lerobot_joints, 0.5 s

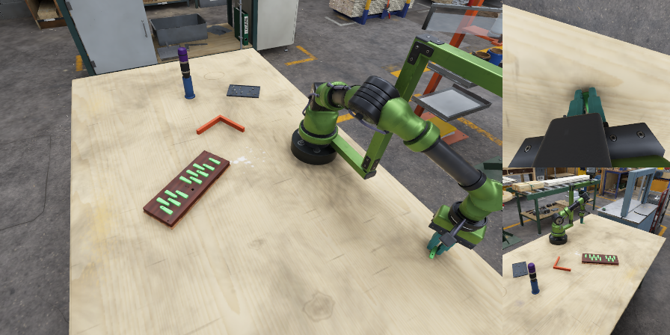R joints -64 57 54 91 -71 70 -92, -75 466 773, 0 0 -100, -43 90 0, 12. Camera 520 583 1430, -29 -63 -72, -91 41 1
{"j1.pos": -63.5, "j2.pos": 56.8, "j3.pos": 54.1, "j4.pos": 91.4, "j5.pos": -71.0, "j6.pos": 70.0, "j7.pos": -91.6, "grip.pos": 12}

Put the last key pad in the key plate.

{"j1.pos": -56.3, "j2.pos": 51.2, "j3.pos": 57.9, "j4.pos": 96.4, "j5.pos": -68.9, "j6.pos": 71.8, "j7.pos": -89.1, "grip.pos": 9}
